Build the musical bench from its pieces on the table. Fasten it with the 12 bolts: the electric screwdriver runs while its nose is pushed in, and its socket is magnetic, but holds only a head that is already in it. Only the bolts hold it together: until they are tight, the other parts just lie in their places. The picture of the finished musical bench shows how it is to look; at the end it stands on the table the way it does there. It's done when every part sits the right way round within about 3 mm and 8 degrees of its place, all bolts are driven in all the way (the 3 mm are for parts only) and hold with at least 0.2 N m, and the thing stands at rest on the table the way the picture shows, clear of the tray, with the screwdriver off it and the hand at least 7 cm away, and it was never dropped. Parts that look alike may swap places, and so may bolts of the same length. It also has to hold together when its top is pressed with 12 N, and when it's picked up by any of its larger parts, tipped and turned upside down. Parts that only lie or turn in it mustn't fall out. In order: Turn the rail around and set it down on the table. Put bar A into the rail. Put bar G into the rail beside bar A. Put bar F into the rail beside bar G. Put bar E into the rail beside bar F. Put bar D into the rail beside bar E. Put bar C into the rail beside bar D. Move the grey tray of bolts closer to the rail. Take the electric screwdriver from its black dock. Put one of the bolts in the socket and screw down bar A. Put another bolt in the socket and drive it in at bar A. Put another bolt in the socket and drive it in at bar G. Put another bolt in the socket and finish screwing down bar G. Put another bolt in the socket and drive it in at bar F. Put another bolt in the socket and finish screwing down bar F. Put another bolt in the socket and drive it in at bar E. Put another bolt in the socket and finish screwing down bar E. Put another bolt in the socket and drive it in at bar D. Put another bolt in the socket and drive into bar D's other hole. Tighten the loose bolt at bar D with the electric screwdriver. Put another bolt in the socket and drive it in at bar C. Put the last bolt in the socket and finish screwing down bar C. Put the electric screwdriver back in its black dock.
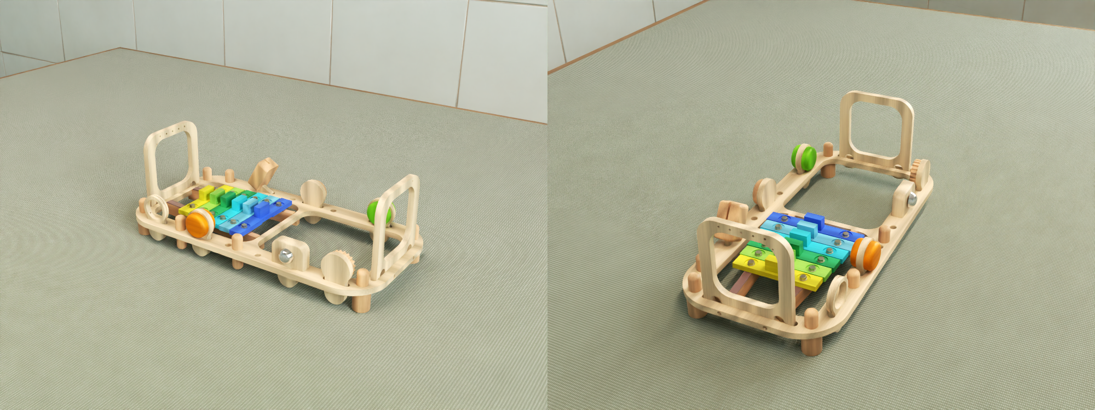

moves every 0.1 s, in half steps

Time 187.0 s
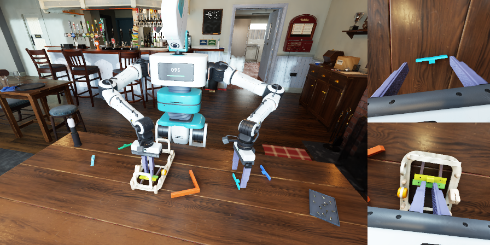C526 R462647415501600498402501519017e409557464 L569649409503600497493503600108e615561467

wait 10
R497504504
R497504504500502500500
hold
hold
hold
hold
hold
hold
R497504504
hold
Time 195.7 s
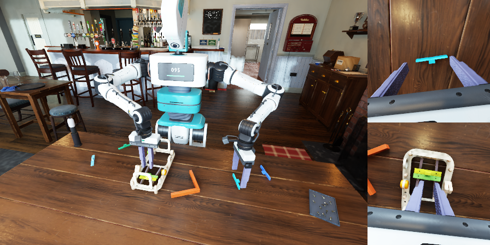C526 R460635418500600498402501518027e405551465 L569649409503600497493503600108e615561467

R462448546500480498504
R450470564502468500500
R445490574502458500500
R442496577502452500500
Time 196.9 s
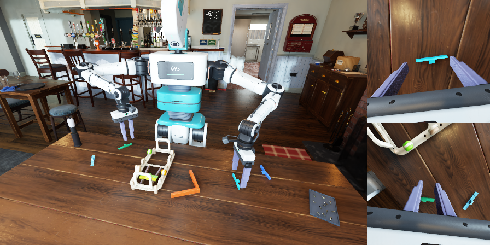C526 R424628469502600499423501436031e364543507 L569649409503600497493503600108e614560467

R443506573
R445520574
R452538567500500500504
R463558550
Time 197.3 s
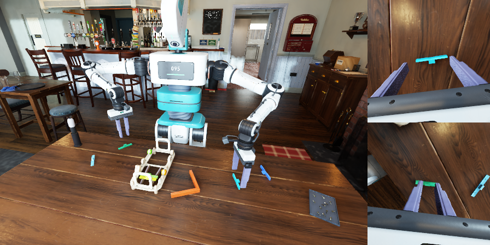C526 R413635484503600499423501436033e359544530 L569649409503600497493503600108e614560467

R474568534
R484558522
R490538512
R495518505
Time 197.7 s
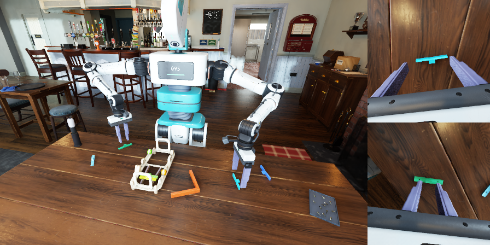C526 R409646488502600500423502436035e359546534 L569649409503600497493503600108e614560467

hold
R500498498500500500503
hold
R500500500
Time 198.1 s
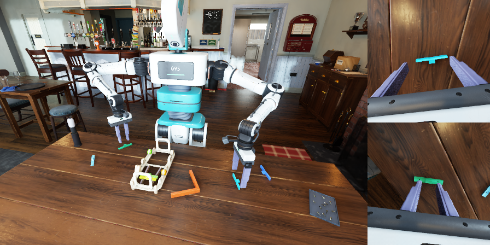C526 R409646488502600499423502436038e359546534 L569649409503600497493503600108e614560467

R500500500500500500494
hold
R500500500
hold
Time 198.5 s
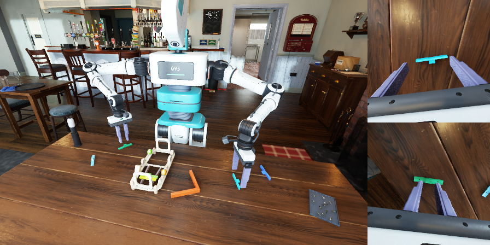C526 R409646488502600499423502436032e359546534 L569649409503600497493503600108e614560467

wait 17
R500504500
R498518502500498500500
R497530504
R499532504500498500500
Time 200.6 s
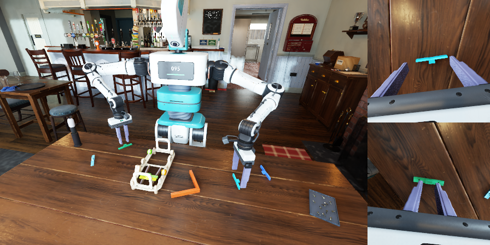C526 R409649489503600500424502435032e359547533 L569649409503600497493503600108e614560467

R500528500
R500520500
R498512500
R500506500
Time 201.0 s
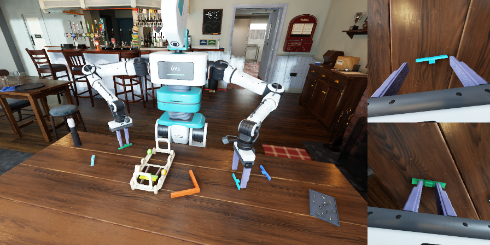C526 R409654489502600500424501435032e359549531 L569649409503600497493503600108e614560467

hold
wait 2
R500500500500500500468
hold
hold
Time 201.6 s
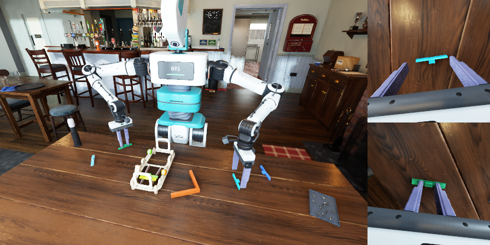C526 R409654489502600500424502435019e359549530 L569649409503600497493503600108e614560467

hold
hold
hold
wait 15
R502490500
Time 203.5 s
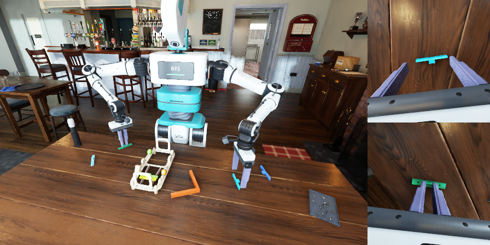C526 R409654489502600500424502435017e359549530 L569649409503600497493503600108e614560467

R502474500
R505458497
R508448491
R518438477500512500500
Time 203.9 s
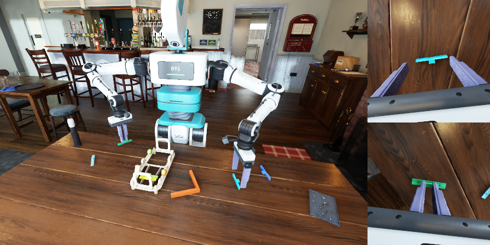C526 R410644487502600499423501436017e359547533 L569649409503600497493503600108e614560467

R529432462500528500500
R540444448502540500500
R552468434502550500500e516498399
R559488427500556500500
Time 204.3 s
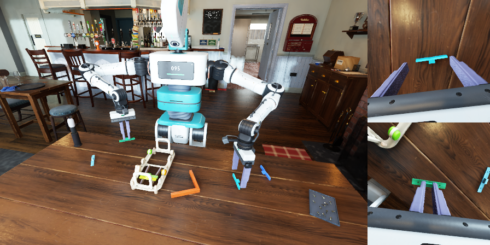C526 R420634474502600499406501465017e360546519 L569649409503600497493503600108e614560467

R562496425500556500500
R561500427500556500500
R558498425498554500500
R558498423498546500500e548506421
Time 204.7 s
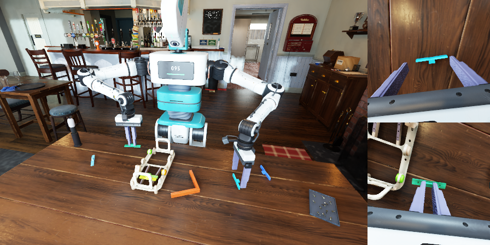C526 R433633457500600499400500506017e369549497 L569649409503600497493503600108e614560467

R562498424498534498500 Le502502500
R564498424498520498500e557506427
R562498425498508500500
R562496422
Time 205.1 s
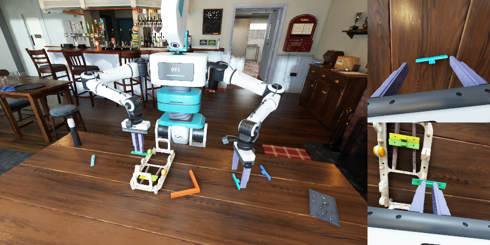C526 R448633439501600499402501519017e382550480 L569649409503600497494503600108e615561467

R562502424
R557510427
R553524430
R542532444
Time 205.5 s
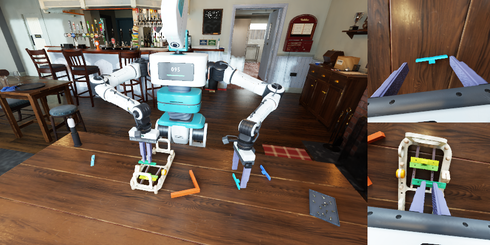C526 R460636423501600499402501519017e399553468 L569649409503600497493503600108e614561467

R527532464
R511524482
R503512492
hold
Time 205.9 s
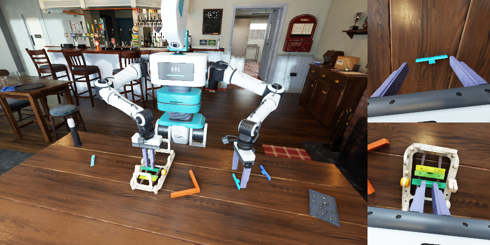C526 R463640420501600498402501519017e405556466 L569649409503600497494503600108e614561467

hold
hold
hold
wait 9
R500508500
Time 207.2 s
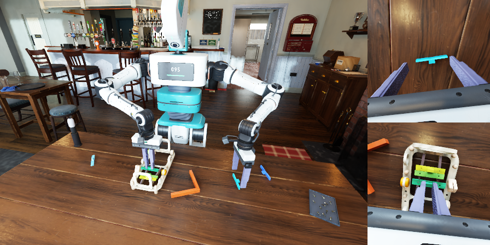C526 R463641420501600498402501519017e404556466 L569649409503600497493503600108e614561467

R502518500498500502500
R502524500
R502526500
R500520500498502500500
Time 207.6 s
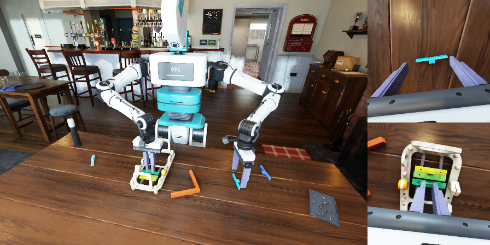C526 R463646420500600497402501519017e405559466 L569649409503600497493503600108e614561467

R500514498
R500508498
R500506498
R500504498
R500504498
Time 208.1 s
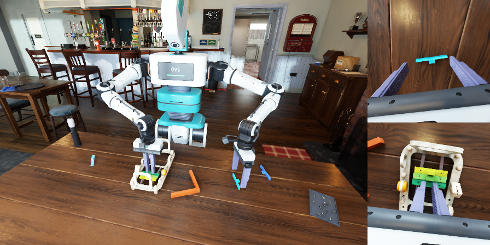C526 R463647420500600497402501520017e406560466 L569649409503600497493503600108e614561467

R500506498
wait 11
R500504498
R500504498500498500500
hold
hold
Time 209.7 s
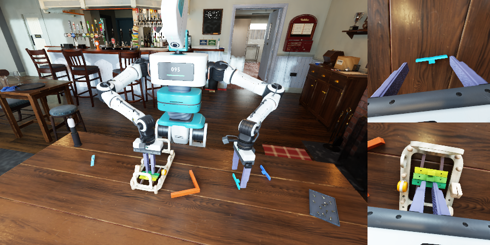C526 R463647419500600497402501519017e406560466 L569649409503600497493503600108e614561467

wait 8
R498504500500500500514
R498504500500500500510
hold
hold
hold
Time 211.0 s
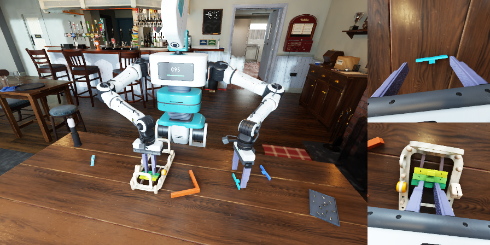C526 R463648419500600497402501519027e406560466 L569649409503600497493503600108e614561467

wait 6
R500498500
R500488500
R500478500
R502472500
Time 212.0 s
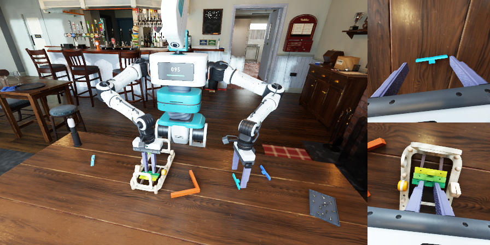C526 R463645419500600496402501519027e405559466 L569649409503600497493503600108e614561467

R502474500
R500484500
hold
hold
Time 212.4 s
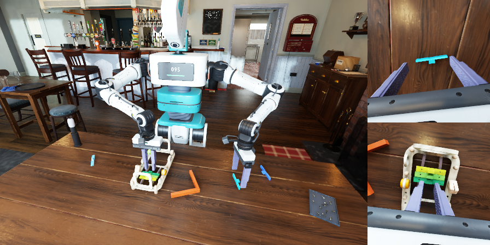C526 R463642419500600497402501519027e405557466 L569649409503600497493503600108e614561467

hold
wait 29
L499506504
L498520512
L498532514
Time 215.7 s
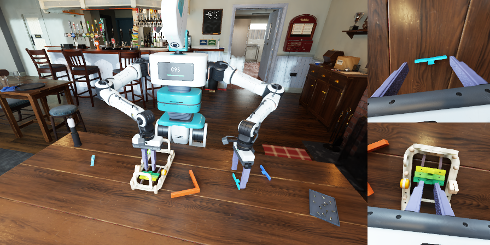C526 R463642419500600497402501519027e405557466 L569651410503600497494503600108e615561467

L496534510
L497528504
L500520502
L500512502
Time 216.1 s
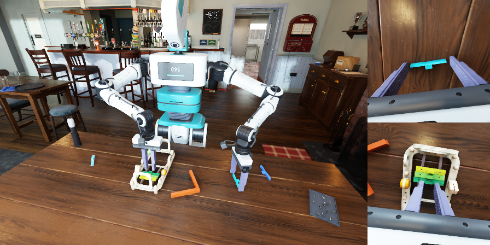C526 R463642419500600497402501519027e405557466 L569658411503600497493503600108e614564467

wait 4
L500500500500500500460
L500500500500500500460
L500500500500500500460
hold
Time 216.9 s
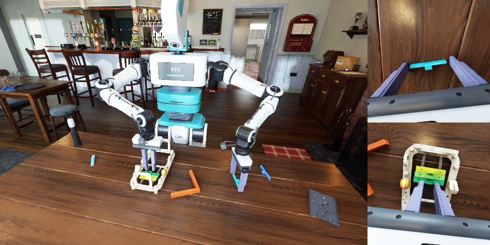C526 R463642419500600497402501519027e405557466 L568658411503600497494503600101e614564467

L500500500500500500460
L500500500500500500490
L500500500500500500490
L500500500500500500490
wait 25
L500486498
L498468498
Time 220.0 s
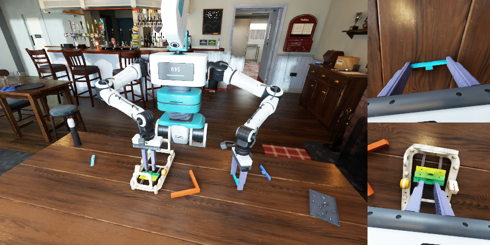C526 R463642419500600497402501519027e405557466 L568657411503600497494503600091e614563467

L494452501500502502500
L487440502500508502500
L481428503501534508500
L473418501502566514500
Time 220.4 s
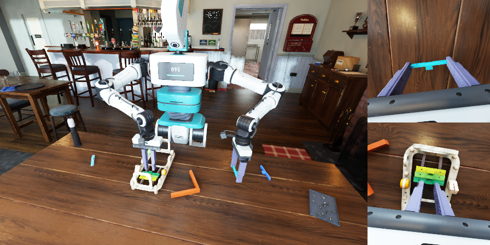C526 R463642419500600497402501519027e405557466 L565644411499600496506504600091e616559469

L465420502499584520500
L455430504496590522500
R500484500 L446446509490590523500e501486496
R500462500500500500504e494476499 L435462509488590524500
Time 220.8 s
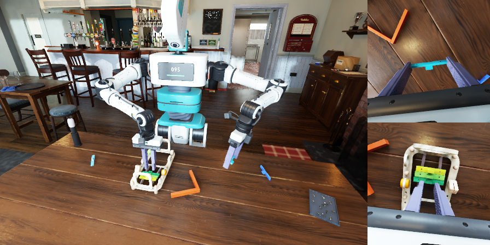C526 R463640419500600497402501519027e405557466 L553628413482598499566513574091e617555469

R506446499497500481500 L433478511484588524500
R514438500493500456500 L431490510479588525500
R518442501490498431500 L429494510475588526500
R524446500488500415503 L432494508473586526500
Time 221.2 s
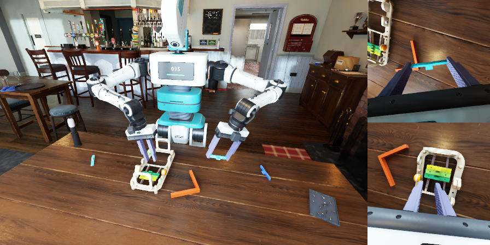C526 R466627419531595492407532517031e390556475 L537624416464593503593536513091e615556466

R520450499498516420500e422548584 L432498508469584527500
R515452496513534435500 L430500506467582529500
R511458498534550457500 L430500506463580528500
R506470503553560477500 L428498506458578529500e484516487
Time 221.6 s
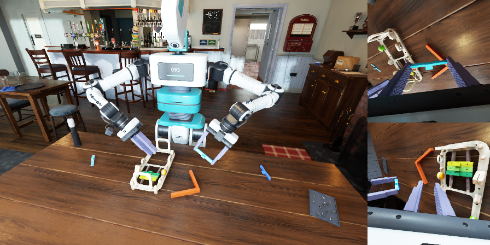C526 R468617419568571485439567542030e378564489 L520623420448585509570548447091e612562464

R505478507564564485500 L425498509454578531500
R503480509565566487505 L425496509452576530500
R504480511565566489500e491474503 L421496511450572530500
R504480513565566489500 L415498512448570531500
